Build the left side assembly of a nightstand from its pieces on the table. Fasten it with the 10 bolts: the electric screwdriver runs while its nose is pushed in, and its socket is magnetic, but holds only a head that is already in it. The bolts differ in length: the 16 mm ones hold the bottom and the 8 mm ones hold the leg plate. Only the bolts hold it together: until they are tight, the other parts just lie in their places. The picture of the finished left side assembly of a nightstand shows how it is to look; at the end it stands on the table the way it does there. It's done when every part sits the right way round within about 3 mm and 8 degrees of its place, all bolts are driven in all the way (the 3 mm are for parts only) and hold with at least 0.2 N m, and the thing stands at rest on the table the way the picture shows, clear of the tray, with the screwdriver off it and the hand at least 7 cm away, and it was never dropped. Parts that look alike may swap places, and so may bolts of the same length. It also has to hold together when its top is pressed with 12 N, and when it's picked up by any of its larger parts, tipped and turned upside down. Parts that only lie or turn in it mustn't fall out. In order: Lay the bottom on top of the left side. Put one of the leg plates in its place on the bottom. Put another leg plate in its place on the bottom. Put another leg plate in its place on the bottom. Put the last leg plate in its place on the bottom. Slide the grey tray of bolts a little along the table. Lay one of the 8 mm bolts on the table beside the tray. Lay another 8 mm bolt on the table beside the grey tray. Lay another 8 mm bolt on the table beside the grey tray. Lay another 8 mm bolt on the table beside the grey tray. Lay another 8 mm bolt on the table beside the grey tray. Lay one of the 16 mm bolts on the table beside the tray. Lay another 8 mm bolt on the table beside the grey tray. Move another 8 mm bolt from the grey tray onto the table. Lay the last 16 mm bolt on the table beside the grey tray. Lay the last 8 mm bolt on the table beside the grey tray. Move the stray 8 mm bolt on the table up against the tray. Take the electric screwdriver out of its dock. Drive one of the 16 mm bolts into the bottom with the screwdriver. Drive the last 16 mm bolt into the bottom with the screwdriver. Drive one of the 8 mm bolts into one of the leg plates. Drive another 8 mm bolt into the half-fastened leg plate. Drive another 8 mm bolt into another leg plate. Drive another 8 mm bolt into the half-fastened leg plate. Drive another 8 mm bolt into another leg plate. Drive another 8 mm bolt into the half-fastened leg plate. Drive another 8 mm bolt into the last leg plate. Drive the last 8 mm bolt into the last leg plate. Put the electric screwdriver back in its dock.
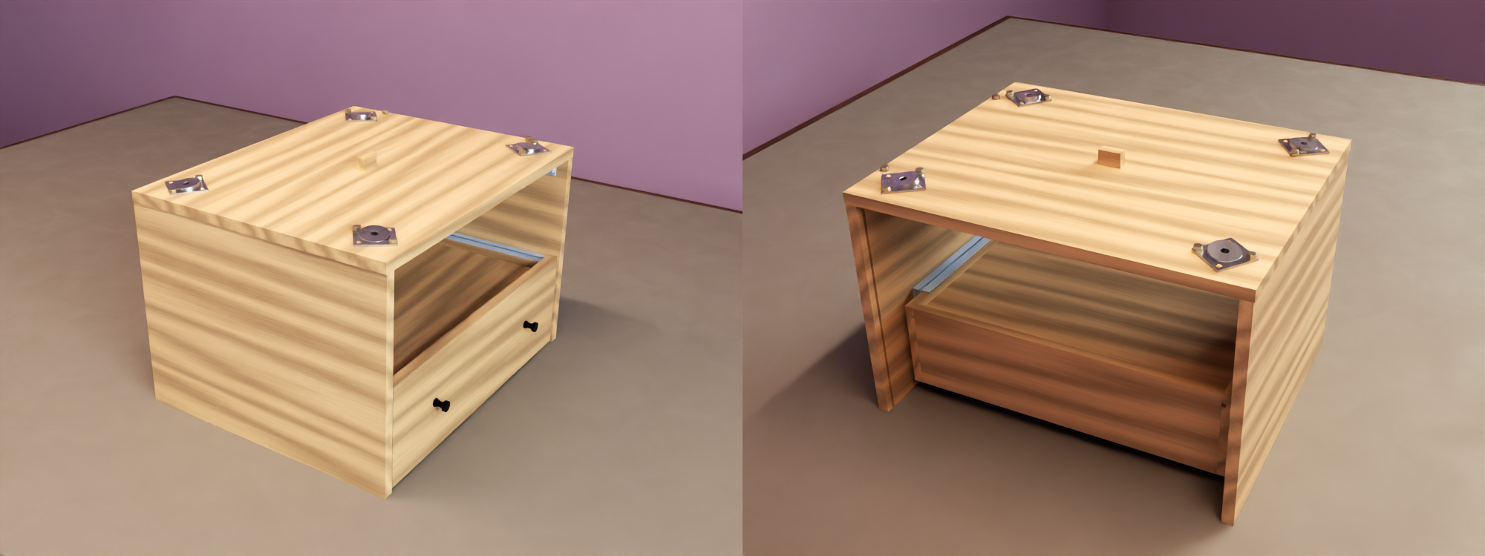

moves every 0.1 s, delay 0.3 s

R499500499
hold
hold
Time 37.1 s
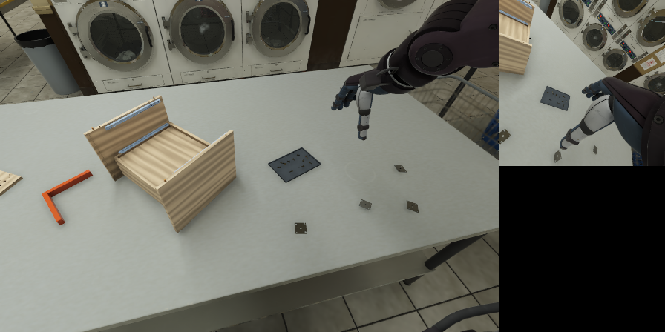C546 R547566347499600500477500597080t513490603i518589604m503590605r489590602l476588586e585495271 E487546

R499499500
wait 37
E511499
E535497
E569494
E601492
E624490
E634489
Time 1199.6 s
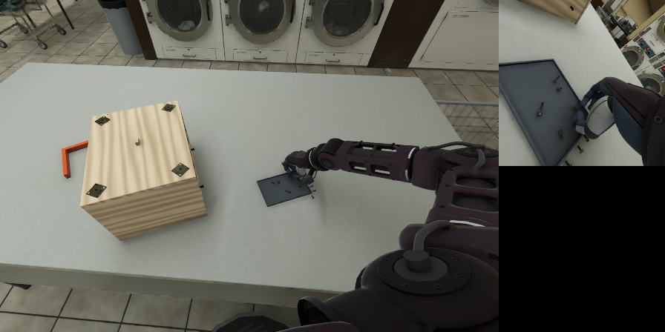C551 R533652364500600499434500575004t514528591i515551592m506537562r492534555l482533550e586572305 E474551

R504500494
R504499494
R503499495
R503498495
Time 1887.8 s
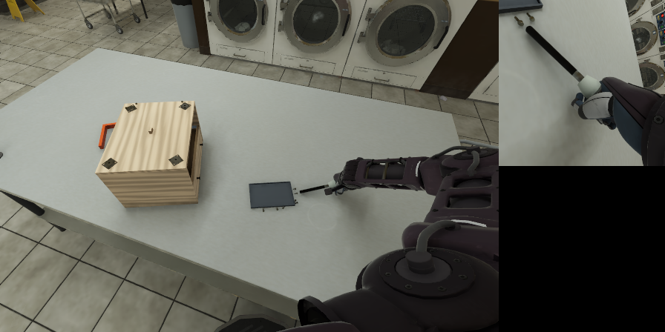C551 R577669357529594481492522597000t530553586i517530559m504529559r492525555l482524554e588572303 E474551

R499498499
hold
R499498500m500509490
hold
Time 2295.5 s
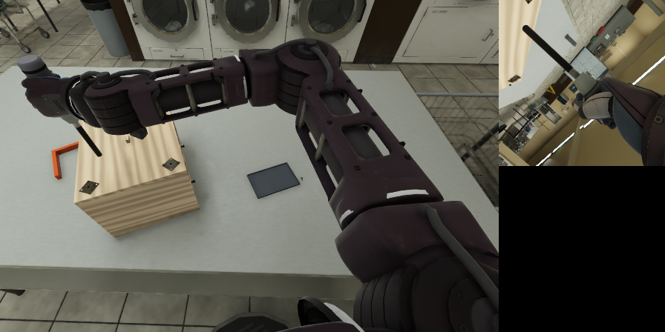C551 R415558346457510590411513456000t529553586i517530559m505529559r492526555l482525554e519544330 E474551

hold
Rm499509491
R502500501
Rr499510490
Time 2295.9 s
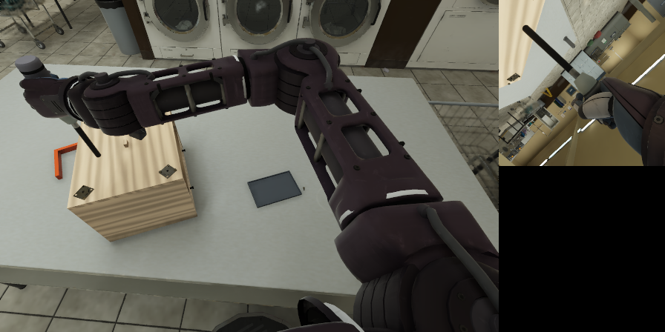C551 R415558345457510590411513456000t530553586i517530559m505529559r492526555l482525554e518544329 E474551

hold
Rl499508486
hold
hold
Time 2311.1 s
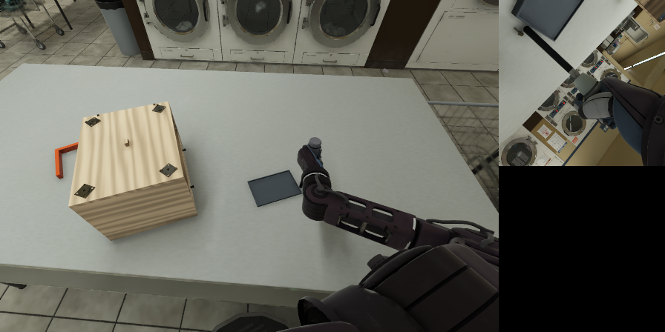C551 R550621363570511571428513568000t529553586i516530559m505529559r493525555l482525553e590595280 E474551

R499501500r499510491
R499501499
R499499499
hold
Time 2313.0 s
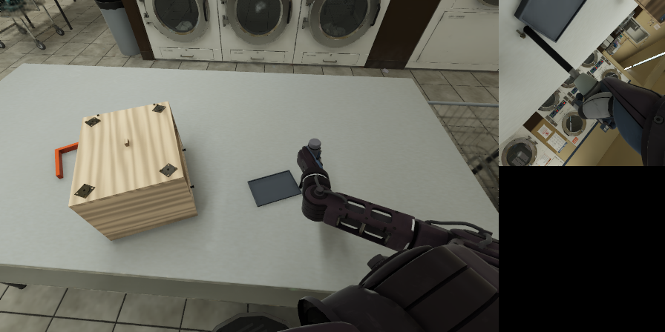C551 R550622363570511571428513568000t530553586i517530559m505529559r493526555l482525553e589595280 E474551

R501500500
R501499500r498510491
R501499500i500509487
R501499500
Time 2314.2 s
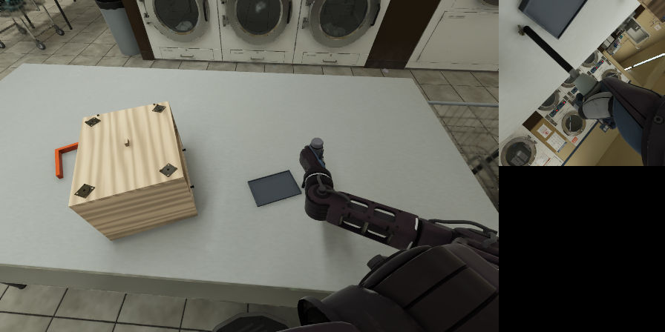C551 R552622364570510571428514568000t529553586i516530559m505529559r492526555l482525553e590594280 E474551

hold
R498499500
hold
R499499500m499510492
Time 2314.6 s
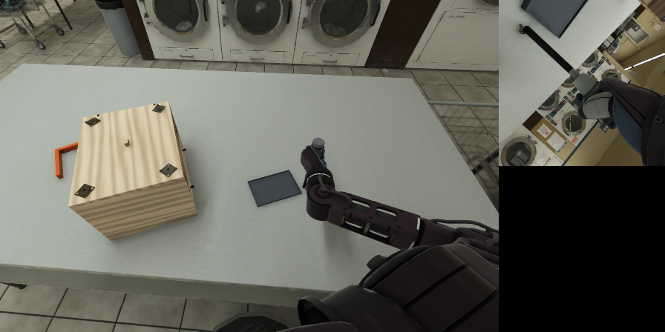C551 R552622364570510571428514568000t529553586i516530559m505529559r492526555l482525553e591594280 E474551

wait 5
Ri502509487m500509491
hold
hold
hold
hold
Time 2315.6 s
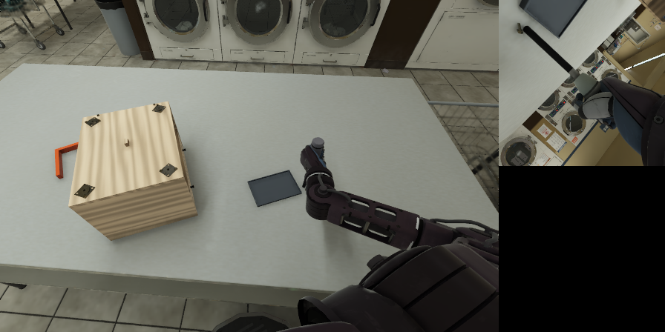C551 R552622364570510571428514568000t530553586i517530559m504529559r492526555l482525553e590594280 E474551

hold
Ri501509487
hold
hold
hold
hold
hold
hold
Rr499510490
hold
hold
Ri500509487
Rm500510492
hold
Rr499510491
hold
hold
hold
hold
Ri501509487
Rm500509491
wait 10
Ri502509487
hold
hold
R499499499
hold
R500499498
Ri501509487
R501499499
R501499499
R501499499r498510491
R501499499
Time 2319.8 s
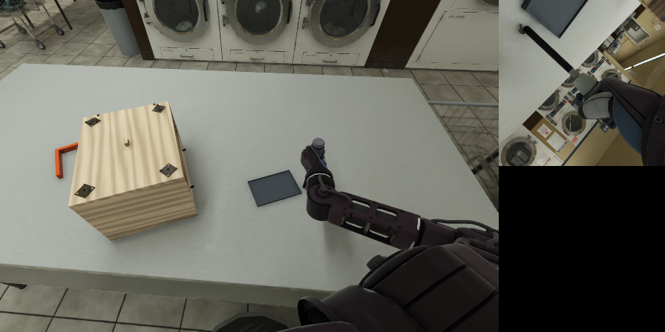C551 R552622363570510571428514568000t530553586i517530559m505529559r493526555l482525553e591594280 E474551

R501499499
R501499499
R501500499
R501500499499501500500
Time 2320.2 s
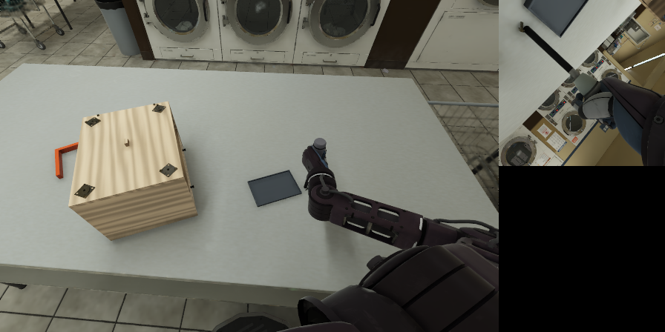C551 R553622363570510571428514568000t530553586i517530559m505529559r492526555l482525553e591593280 E474551

R500500498i500509487
R500499498r499510491
hold
R501499499
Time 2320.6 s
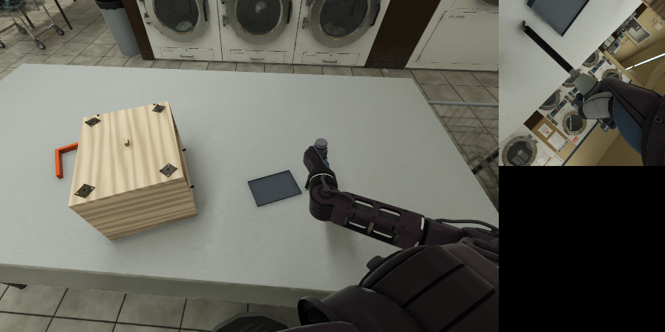C551 R554622363570510570429515569000t530553586i517530559m505529559r492526555l482525553e592592280 E474551

hold
hold
R499499501
hold
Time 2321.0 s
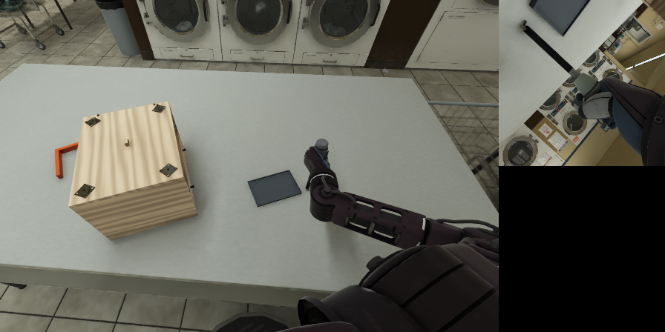C551 R555622363570510570429515569000t529553586i516530559m505529559r492526555l482525553e592592279 E474551

Ri501509487
hold
hold
hold
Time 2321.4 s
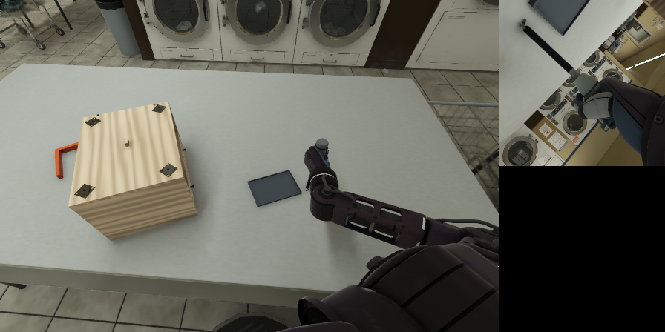C551 R555622363570510570429515569000t530553586i517530559m504529559r492526555l482525553e592592280 E474551

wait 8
Ri502509487m499510492
hold
hold
hold
hold
hold
Rl500508486
Ri501509487m500509491
hold
hold
hold
Rr499510490
hold
hold
hold
Ri500509487l500509486
hold
Rr499510491
Rm500510492
hold
hold
hold
hold
Ri501509487
hold
hold
Rm500509491
hold
hold
hold
hold
hold
hold
hold
R499496500i502509487l501509485
R499493500
R499488500
R499484500
R500482501499500502500
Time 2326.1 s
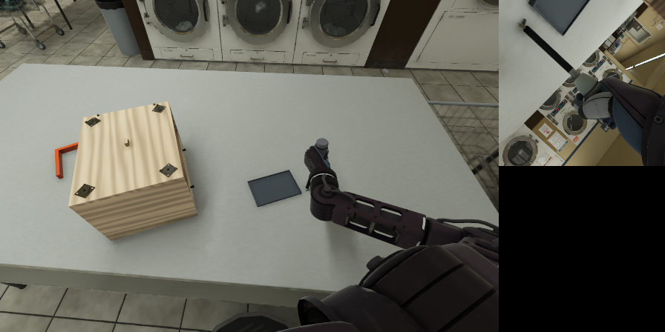C551 R555621363570510570429515569000t529553586i517530559m505529559r493526555l482525553e592592280 E474551

R502482502497502504500l500509486
R505486508492505511500i501509487
R507493515486508518500
R508498519482510521500
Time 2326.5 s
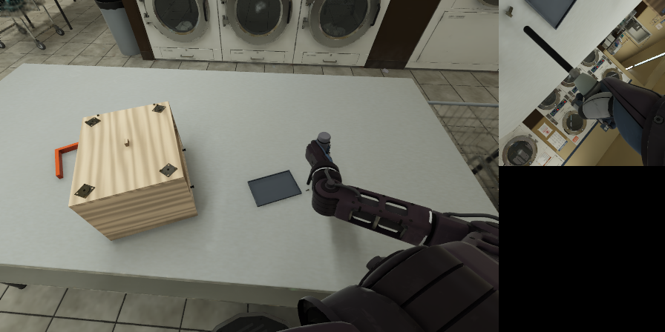C551 R555616363570511570429514569000t530553586i517530559m505529559r493526555l482525553e594588281 E474551

R509500520482511522500
R511502520482511523500
R514504519482510523500
R520510517481509522500r498510491
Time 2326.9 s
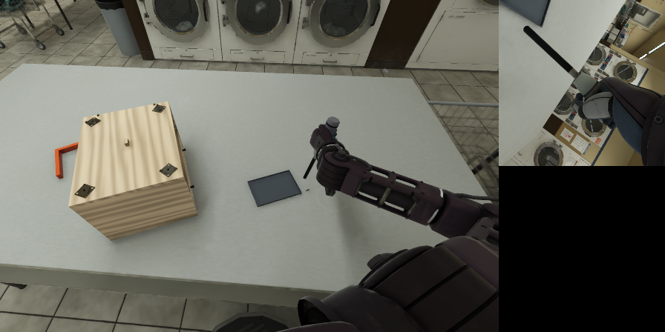C551 R558613368572538558433512574000t530553586i517530559m505529559r493526555l482525553e595583286 E474551

R526519514480508521500i500509487
R529525505482511519500
R529528493484514515500
R526531481485516511500
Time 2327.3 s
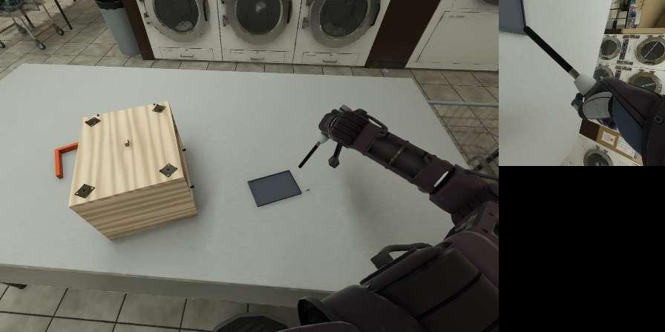C551 R564617376561572533441513580000t530553586i517530559m505529559r493526555l482525553e593579292 E474551

R522531474487517509500
R520530469488519507500r499510491
R517528467490519506500
R513526470491516505500
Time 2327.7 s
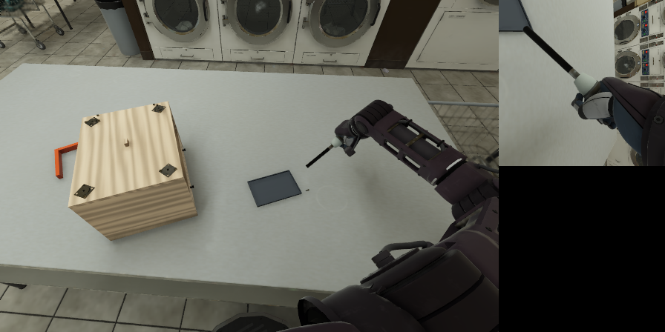C551 R576630373546589503453521586000t529553586i516530559m505529559r492525555l482525553e593579292 E474551

R508523475493513504500
R502519484496508502500i501509487
R497516492l499509487
R496510497
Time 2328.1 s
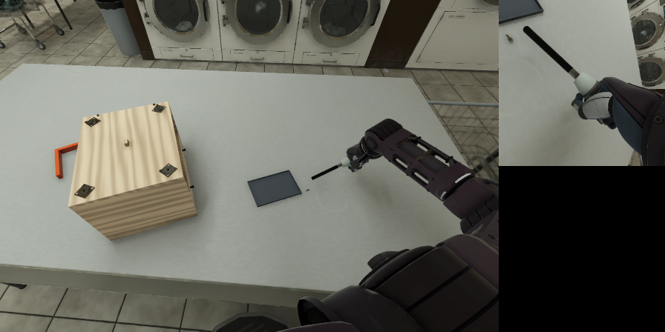C551 R583643360534591478474532591000t529553586i516530559m505529559r492525555l482525553e595581287 E474551

R498503499500500499500m499510492
hold
hold
hold
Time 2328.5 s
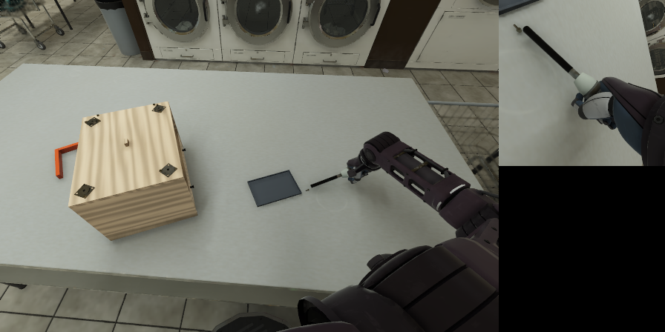C551 R583650355531591472480535592000t529553586i516530559m505529559r492526555l482525553e595584285 E474551

Rl500509486
hold
hold
Rm500509492
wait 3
Ri502509487
Rm500509491l501509486
hold
R499499499
R500500497500501501500r499510491
R502501495500502501500
R502503495l500509486
R499504497i501509487
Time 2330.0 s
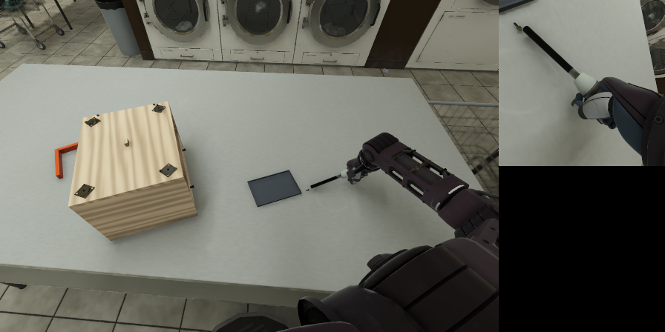C551 R583650355531591472480535592000t530553586i517530559m505529559r492526555l482525554e594584285 E474551

hold
hold
hold
hold
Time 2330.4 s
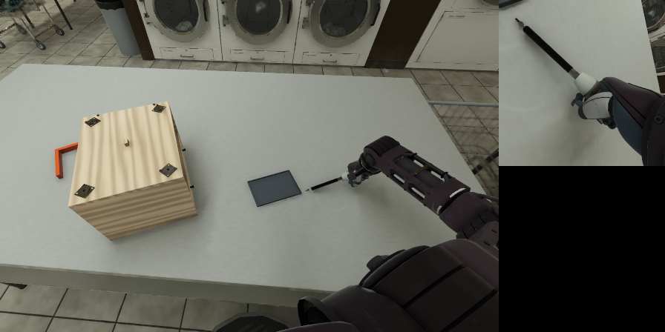C551 R583652354530591472482535592000t530553586i517530559m505529559r493526555l482525554e595585284 E474551

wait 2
R499499500
R499500500i500509486
R499501500
R500501499l499508486
R500501499m500510492
R500502499
R499498499i501509487
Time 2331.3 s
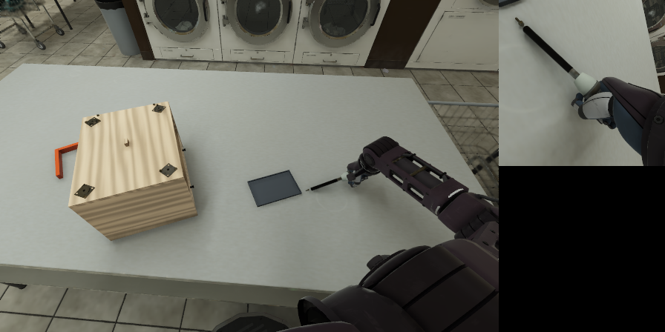C551 R583652354530591472482535592000t530553586i516530559m505529559r493526555l482525554e594585284 E474551

Rl500509486
R499498500
hold
hold
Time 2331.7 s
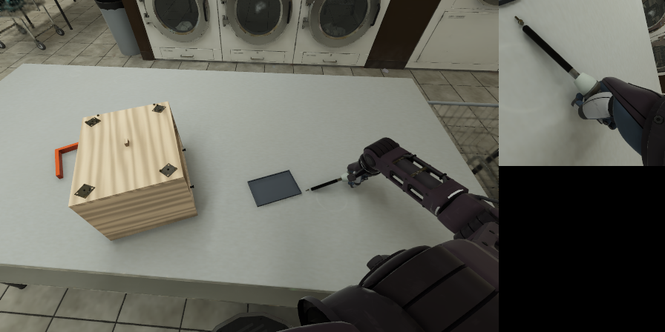C551 R584653354529591471482535592000t529553586i516530559m505529559r492526555l481524553e594585284 E474551

hold
hold
Rl501509486
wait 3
R498498500501501500500
R496498499
R495498499
R496499499
R497499499m500509491
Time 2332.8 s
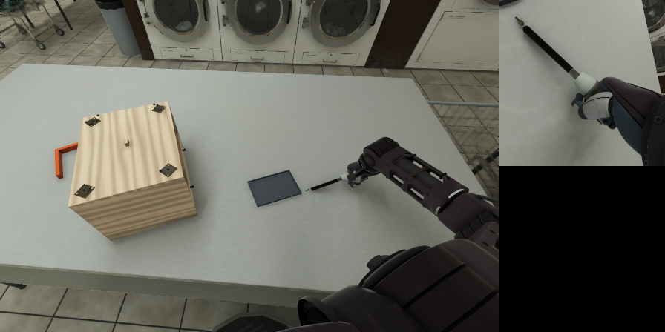C551 R583652354530591472482534592000t529553586i516530559m505529559r492526555l482525554e594585284 E474551

R497499499i502509487
R497499500l500509486
R497499500
R497499499i501509487
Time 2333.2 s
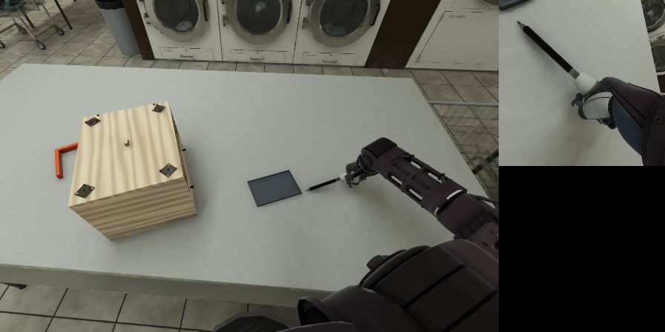C551 R582652354530591472482534592000t529553586i516530559m505529559r493526555l482525554e594586284 E474551

R497499499
R497499499
hold
R497499500
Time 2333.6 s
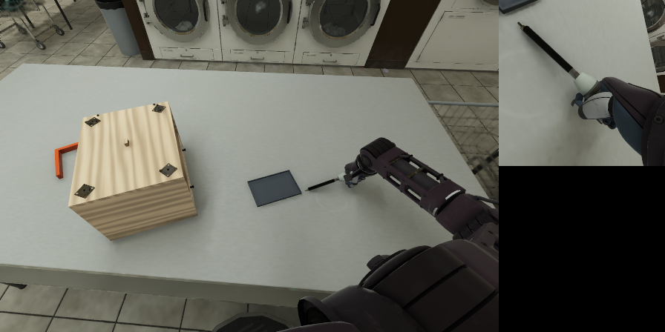C551 R581652354530591472482534592000t530553586i517530559m505529559r493526555l482525554e594586284 E474551

R497499500
R497498499
Rl499508486
R498499499
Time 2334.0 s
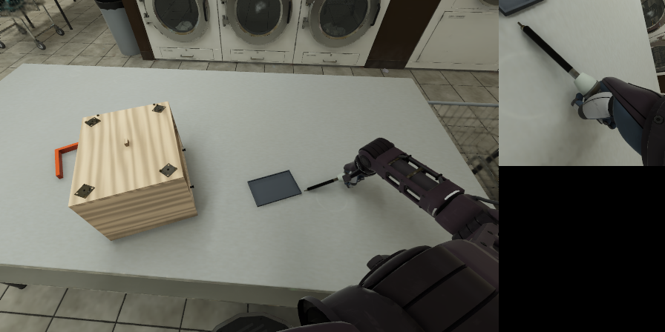C551 R580653354530591472482534592000t530553586i517530559m505529559r493526555l482525554e594586284 E474551

R497499499
hold
Rm499510492l500509486
hold
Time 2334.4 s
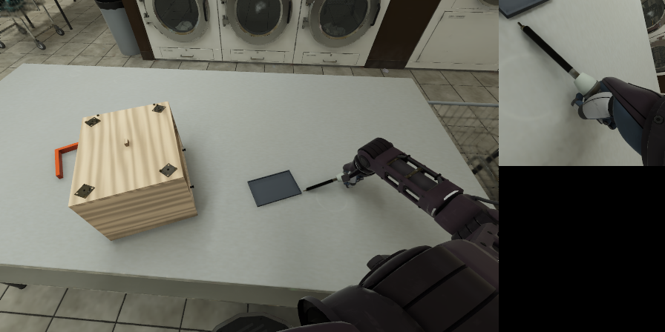C551 R580652353530591472482534592000t530553586i517530559m505529559r493526555l481524553e594586284 E474551

hold
hold
hold
R500498500
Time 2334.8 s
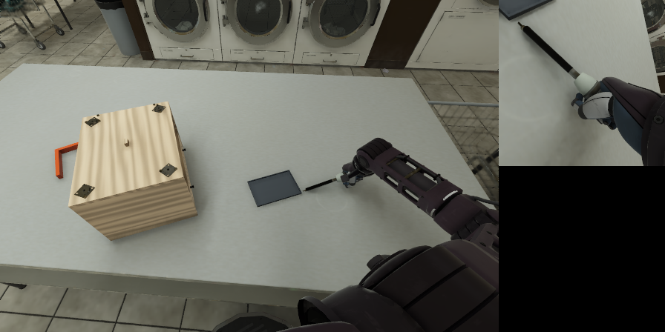C551 R579652353530591472482534592000t530553586i517530559m504529559r493526555l482525553e594586284 E474551

R501498500l501509486
R502498500i500509487
R503497500
R502497500
Ri501509487m500509491
R500498500r499510490
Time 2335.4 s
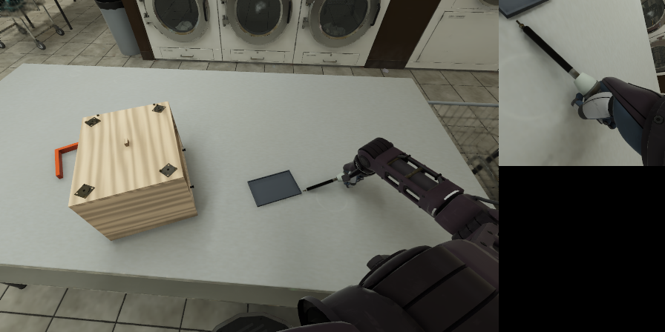C551 R580652353530591472482534592000t530553586i516530559m504529559r493526555l482525554e594586284 E474551

hold
hold
hold
hold
R498498501500498500500r499511492
